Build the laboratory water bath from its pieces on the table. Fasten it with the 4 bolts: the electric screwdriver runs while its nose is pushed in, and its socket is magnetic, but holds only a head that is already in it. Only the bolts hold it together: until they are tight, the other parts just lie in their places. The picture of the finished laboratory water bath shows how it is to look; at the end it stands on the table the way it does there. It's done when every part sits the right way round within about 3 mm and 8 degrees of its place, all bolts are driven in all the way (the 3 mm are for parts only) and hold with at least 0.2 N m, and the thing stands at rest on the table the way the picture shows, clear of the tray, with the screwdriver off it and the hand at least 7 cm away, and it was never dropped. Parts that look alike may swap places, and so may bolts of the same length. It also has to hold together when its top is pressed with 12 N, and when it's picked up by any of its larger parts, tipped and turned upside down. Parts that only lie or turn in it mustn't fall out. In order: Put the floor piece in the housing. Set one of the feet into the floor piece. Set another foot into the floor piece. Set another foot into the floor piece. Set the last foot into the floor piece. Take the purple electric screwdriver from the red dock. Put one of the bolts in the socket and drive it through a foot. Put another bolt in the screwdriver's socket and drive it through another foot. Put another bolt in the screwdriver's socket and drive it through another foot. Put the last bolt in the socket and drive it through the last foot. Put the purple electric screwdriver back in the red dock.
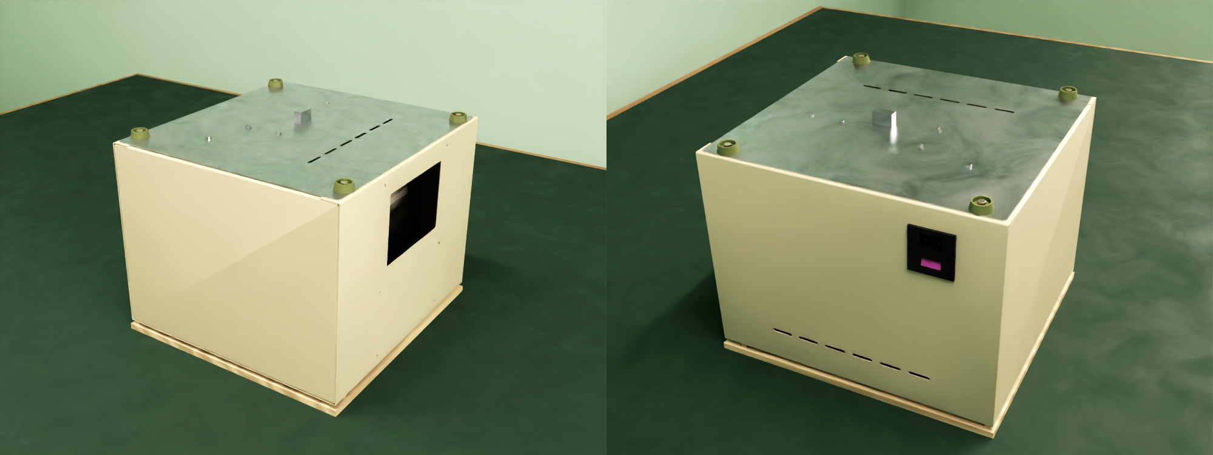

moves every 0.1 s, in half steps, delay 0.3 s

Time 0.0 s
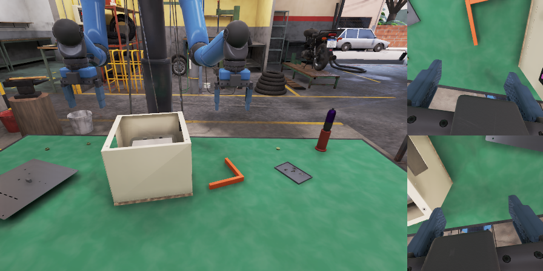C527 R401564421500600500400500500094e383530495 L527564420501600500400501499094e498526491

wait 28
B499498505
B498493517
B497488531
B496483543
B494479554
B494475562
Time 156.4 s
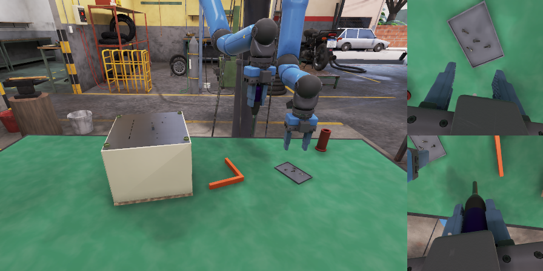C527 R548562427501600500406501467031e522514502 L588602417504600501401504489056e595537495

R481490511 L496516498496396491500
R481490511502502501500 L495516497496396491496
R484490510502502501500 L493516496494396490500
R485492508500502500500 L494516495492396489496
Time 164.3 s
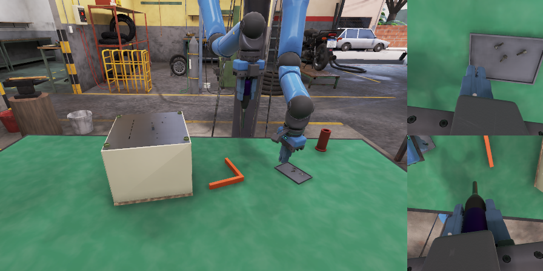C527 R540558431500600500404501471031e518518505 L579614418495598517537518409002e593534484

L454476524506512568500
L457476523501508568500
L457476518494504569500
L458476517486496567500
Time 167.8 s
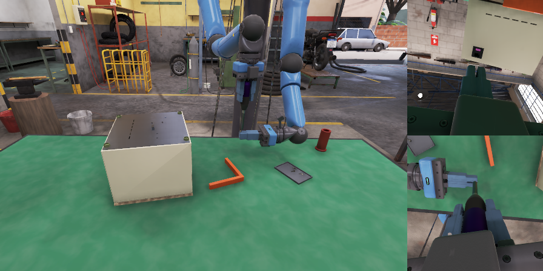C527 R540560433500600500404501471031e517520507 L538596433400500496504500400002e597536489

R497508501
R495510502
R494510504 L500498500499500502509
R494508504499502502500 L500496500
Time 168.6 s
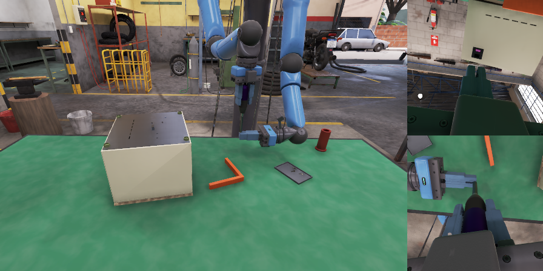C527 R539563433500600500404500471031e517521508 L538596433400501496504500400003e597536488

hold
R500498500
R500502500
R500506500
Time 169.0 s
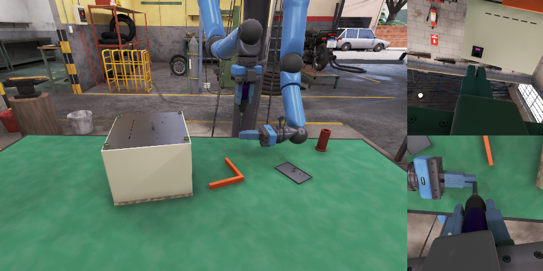C527 R539562433500600500404500472031e517521508 L538595433400501495505500400003e597536490

R501508503
R499508502 L502498501
R500510500
hold
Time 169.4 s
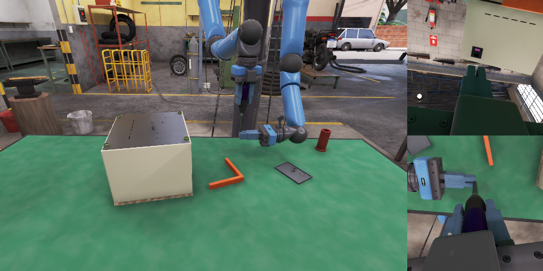C527 R539563433500600500404500471031e517520508 L538596433400501495505500400003e597536490

R501504503
R500506504
R497506505
hold
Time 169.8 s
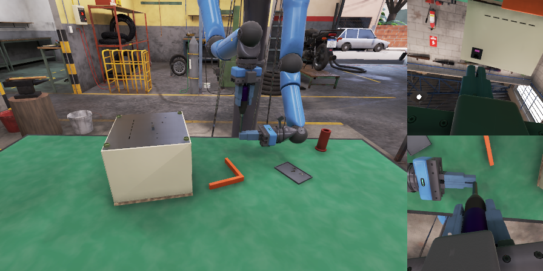C527 R539564433500600501404500471031e517520508 L538596433400501495505500400003e597536490

R497506501
R498504499
R503504499
R503504504
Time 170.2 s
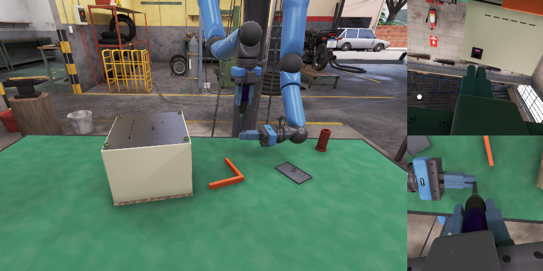C527 R539564433500600500404500471031e516521509 L538596433400501496504500400003e597536490

R501504507
R497506505
R494506504
R496502500
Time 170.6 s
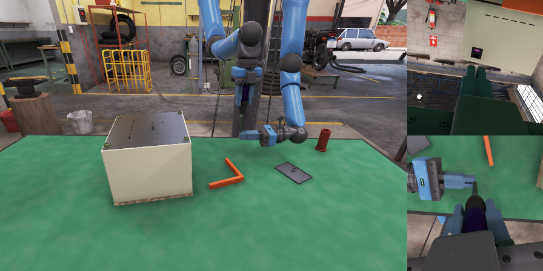C527 R539564433500600500404500472031e517521508 L538596433400501495505500400003e597536490

R500496500 L500496500
R503496499
hold
hold
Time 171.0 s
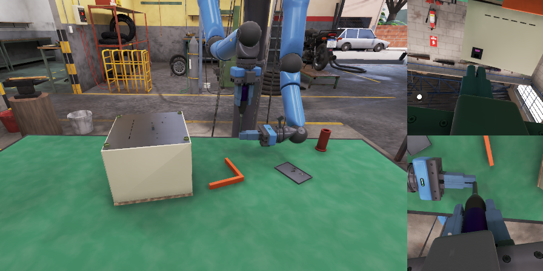C527 R539564433501600500404501471031e516521509 L538596433400501495505500400003e597536490

hold
hold
L499500502500500500515
L500500500500500500509
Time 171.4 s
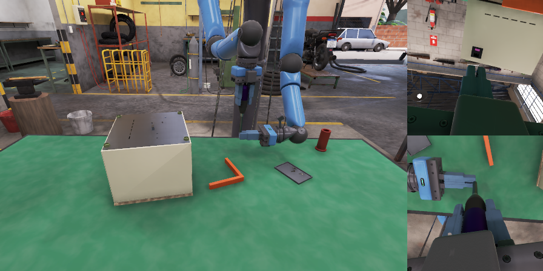C527 R539563433500600500404500471031e517521508 L538596433400501495505500400003e597536490

hold
R500498500
hold
L504500502
L508502502
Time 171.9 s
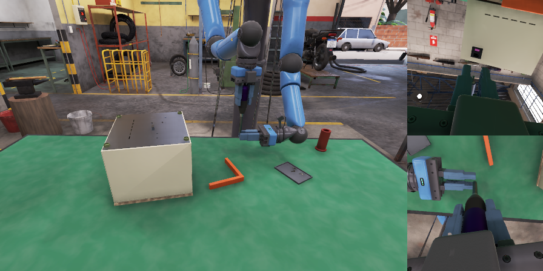C527 R539564433500600500404500472031e517521508 L538596433400501495505500400012e597536489

L513504502
L517506502
L517506502
L513506500
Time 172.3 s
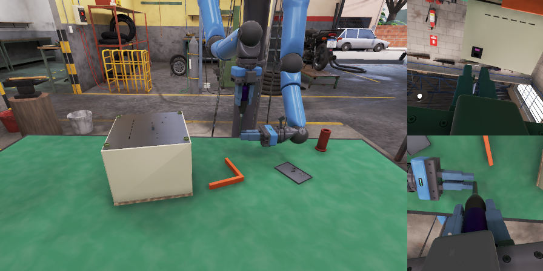C527 R539564433500600500404500471031e517521508 L540596433400501495505500400012e597536489

hold
L502500501
hold
hold
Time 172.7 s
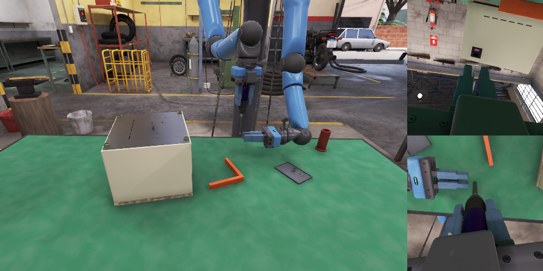C527 R539563433500600500404500471031e517521508 L543598433400501495505500400012e598535486

hold
hold
hold
hold
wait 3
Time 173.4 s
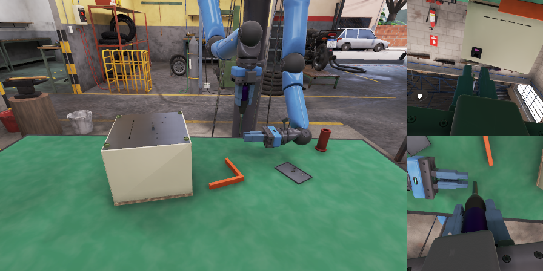C527 R539563433500600500404500471031e517521508 L543598433400501495505500400012e598535487

hold
hold
hold
hold
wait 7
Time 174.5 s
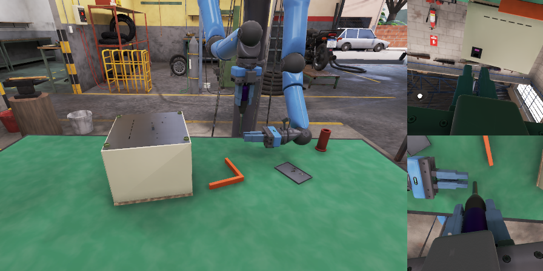C527 R539563433500600500404500471031e517521508 L543597433400501495505500400012e598535487

hold
hold
hold
hold
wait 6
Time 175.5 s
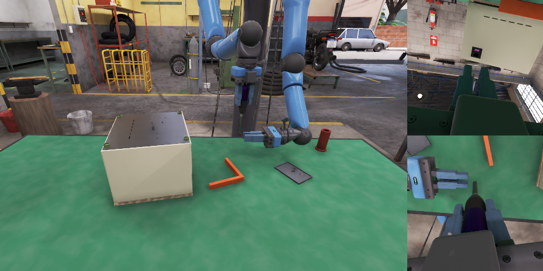C527 R539563433500600500404500471031e517521508 L543597433400501495505500400012e598535487

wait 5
R500496500 L502500501
R496490500 L506500501498502499500
R487480500500504500500 L511500501492504498504
R468468497498510499500 L516502499481506493500
R451456495495514497500 L522504496471510487500
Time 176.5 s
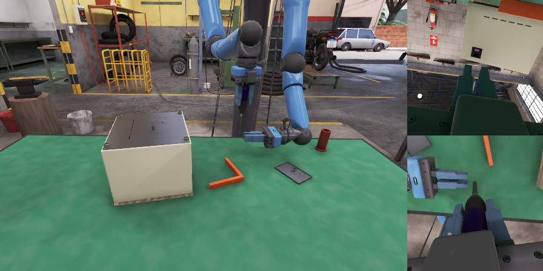C527 R538563433500600500404500471031e517520508 L544598433400501496504499400012e599535486

R434450493488518496500 L526508493457518483500
R421450491483520498500 L530510490444524478500
R415452490481520497500 L529512488438526477500
R415456490481520497500 L527512487437528479500
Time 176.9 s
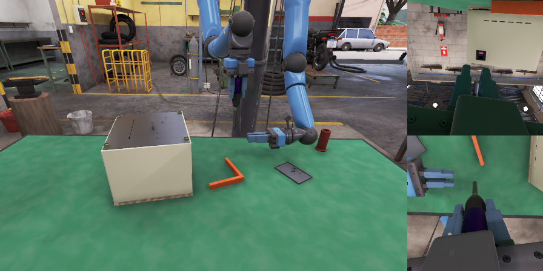C527 R528554432502600495402501482031e512522509 L548599432401510503494477403016e600534484

R412456487483520498500 L528512485437532479500
R410458488487520500500 L531512484437534479500
R409462489488520501500 L531512484438536480500
R408466491488520501500 L531512484438538480500
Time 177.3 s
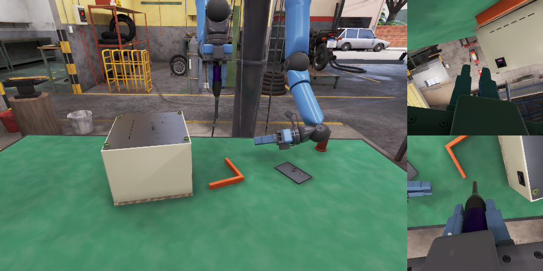C527 R509544429502598481400501497031e504524511 L555602429406531515468438429016e601534482

R408468491490520502500 L531512484440540481500
R410470492495518502500 L530514486442542482500
R410476492497518501500 L531512484445544481500
R408478491499518502500 L531510482445546481500
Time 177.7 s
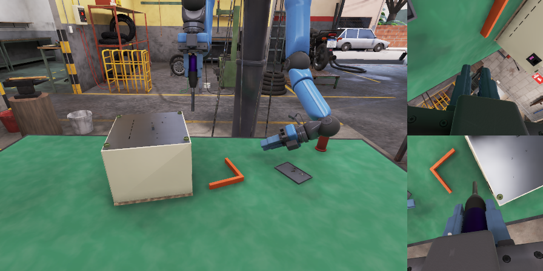C527 R488537427498596473401501512031e496523510 L562605425418553521443421477016e601533481

R405482492502518501500 L532510481446548482500
R404488494504518500500 L534510481449550481500
R403494496507516499500 L534510481452552480500
R402496499513516497500 L534510481455554479500
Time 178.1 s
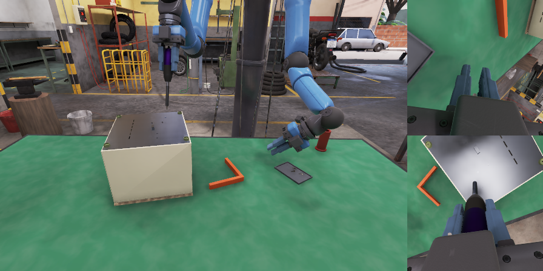C527 R470533425494596472403501524031e490521507 L568607422432571521434429525016e600534482

R402500499516516495500 L534510481455554477500
R403502497520516492500 L534510481458556476500
R407508498522516491500 L534508481462556474500
R411514499520514492500 L532506481466554474500
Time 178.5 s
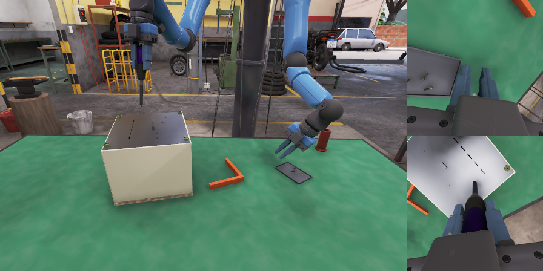C527 R445532424494598483407501538031e476511500 L577609417456588515449461577016e599534484

R427516499514512494500 L529506483472550477500
R444516496508510497500 L526506484476542481500
R468514497503506499500 L519504489482528486500
R489508499 L512502495491516491500
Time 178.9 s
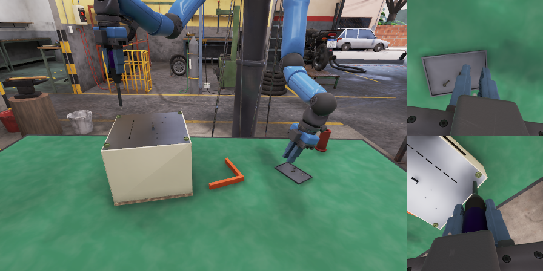C527 R428535424499600498412500547031e466500494 L583611413475597506477489597016e597535487

R498502499 L505500498496508495500
hold
R502498501
hold
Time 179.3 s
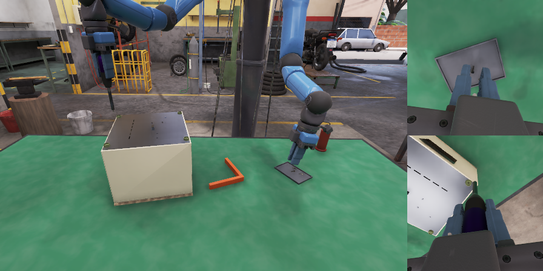C527 R421538424500600500414500550031e461492492 L587612410485599499496500600016e597536489

hold
hold
hold
hold
hold
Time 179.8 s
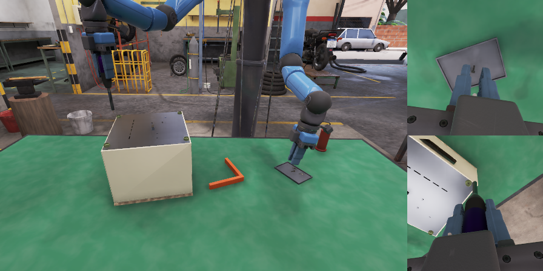C527 R421538424500600500413500550031e461492492 L587612411485599499497501600016e597536489

hold
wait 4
R504498500
R512500499
R519504498
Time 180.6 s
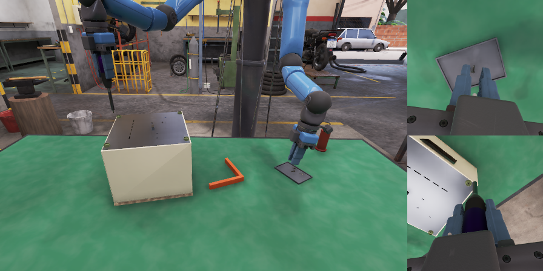C527 R421538424500600500413500550031e461492492 L587612411485599499497501600016e597536489

R522506496
R518508496
R510504498
R504502500
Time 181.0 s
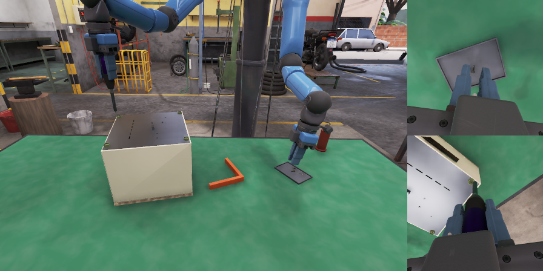C527 R424539423500600500414500550031e463494492 L587612411485599499497501600016e597536489

hold
hold
hold
hold
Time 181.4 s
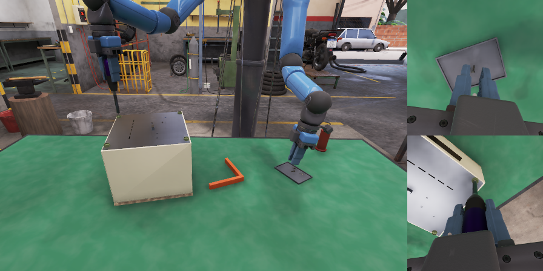C527 R426541422500600500413500550031e464495492 L587612411485599499497501600016e597536489

hold
R499498502
R497498501
R497502501
R500504500
hold
R502502501
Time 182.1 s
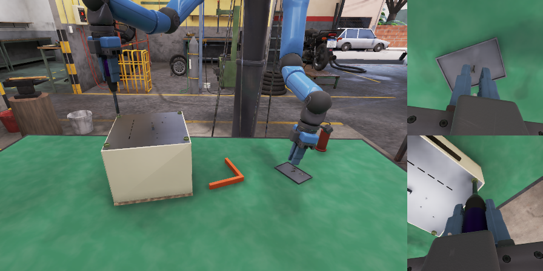C527 R426541422500600500413500550031e464495492 L587612411485599499497501600016e597536489

hold
hold
R500502500
hold
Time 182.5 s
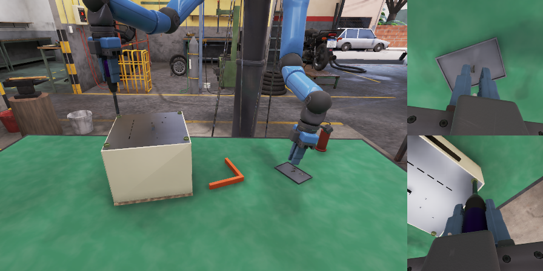C527 R426541423500600500413500550031e464495492 L587612411485599499497501600016e597536489

R500498500
R502494501
R502492501
hold
R501500503
R501504503
hold
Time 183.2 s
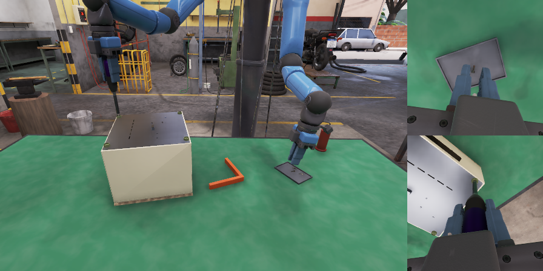C527 R426541422500600500413500550031e464495492 L587612410485599499497501600016e597536489

hold
hold
hold
hold
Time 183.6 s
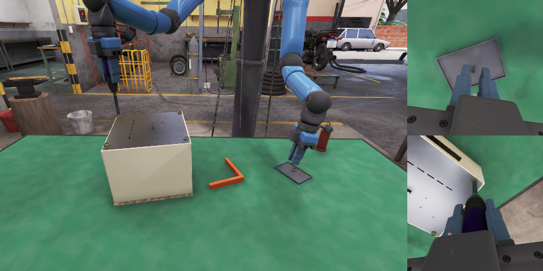C527 R426542423500600500413500550031e464495492 L587612411485599499497501600016e597536489

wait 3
R502500501
R502502501
R500502500
R500502500
hold
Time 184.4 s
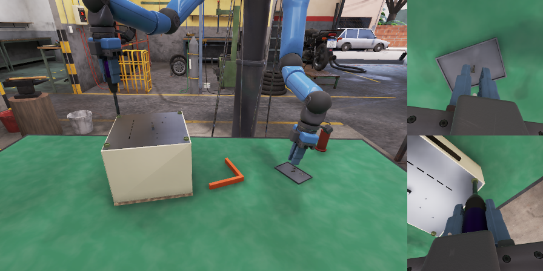C527 R426542423500600500413500550031e464495492 L587612411485599499497501600016e597536489

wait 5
R499498502
R500498504
R500498504
R499498502
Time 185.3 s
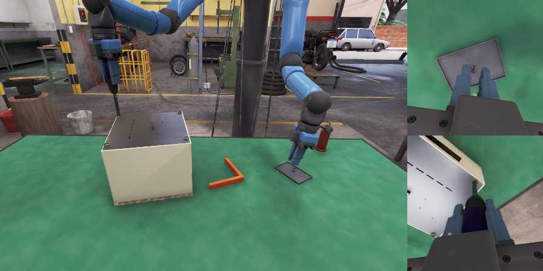C527 R426543423500600500413500550031e464495492 L587612411485599499497501600016e597536489

R497498501
R496498498
R500498496
R503498495
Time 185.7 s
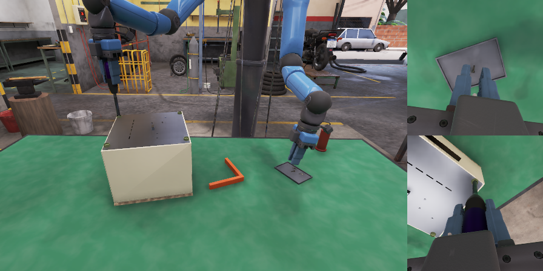C527 R426543423500600500413500550031e464496493 L587612411485599499497501600016e597536489

R505498496
R504498500
R505498503
R503500504
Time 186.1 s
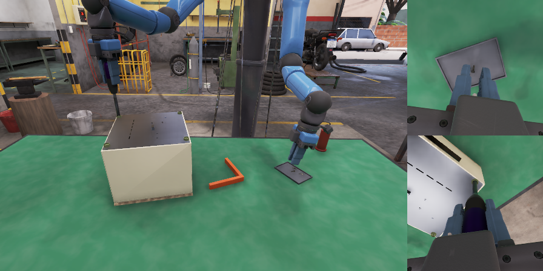C527 R426543422500600500414500550031e464494492 L587612411485599499497501600016e597536489

R499500506
hold
R499498502
hold
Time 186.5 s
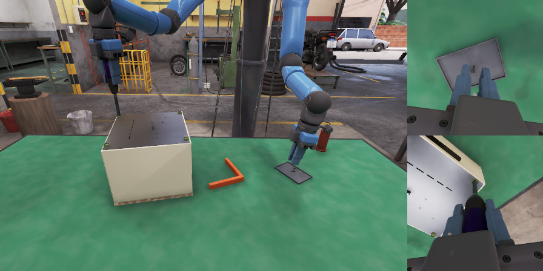C527 R426543423500600500413500550031e464495492 L587612411485599499497501600016e597536489

R500496500
R501496498
hold
hold
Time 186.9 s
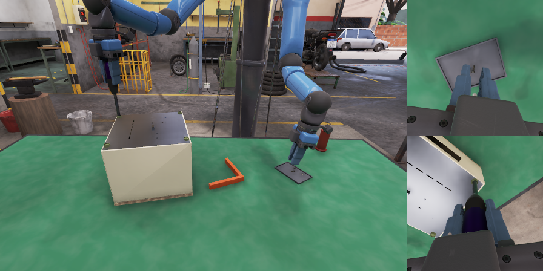C527 R426543423500600500413500550031e464496492 L587612411485599499497501600016e597536489

hold
hold
hold
R501506503
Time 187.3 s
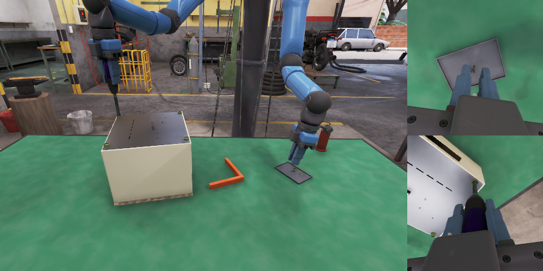C527 R426543423500600500413500550031e464495492 L587612411485599499497501600016e597536489

R501512503
R501518503
R499518502
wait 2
R502514501
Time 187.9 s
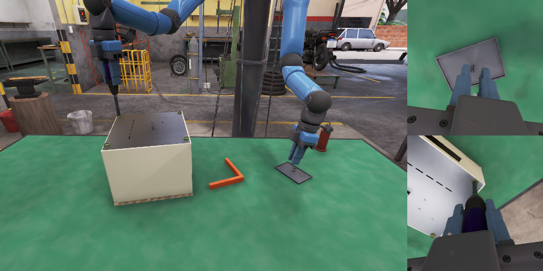C527 R426544423500600499413500550031e464496492 L587611411485599498497501600016e597536489

R502516501
hold
hold
R500516500
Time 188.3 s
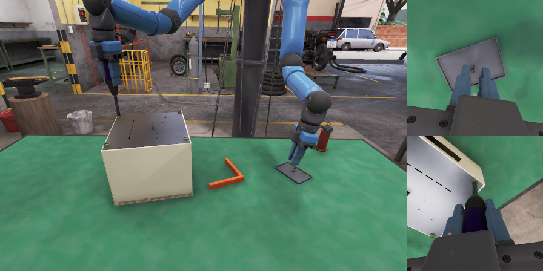C527 R426544423500600500414500550031e464495492 L587611411485599498497501600016e597536489

hold
hold
hold
hold
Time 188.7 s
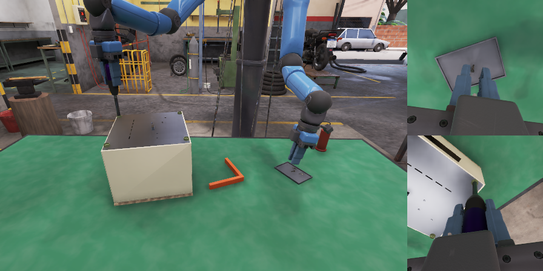C527 R426544423500600500413500550031e464495492 L587611411485599498497501600016e597536489

hold
R500516500
hold
hold
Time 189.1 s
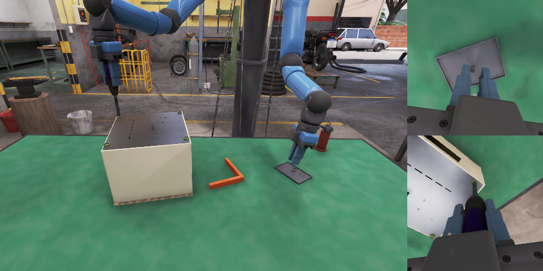C527 R426544423500600500413500550031e464495492 L587611411485599498497501600016e597536489

hold
hold
hold
hold
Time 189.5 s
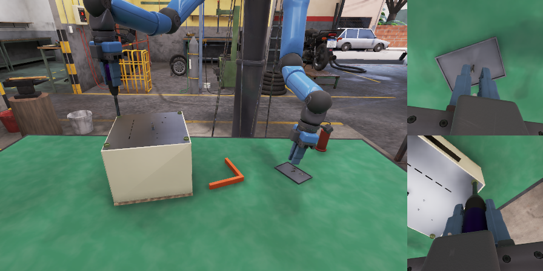C527 R426545423500600500413500550031e464495492 L587611411485599498497501600016e597536489

hold
hold
R502516501
hold
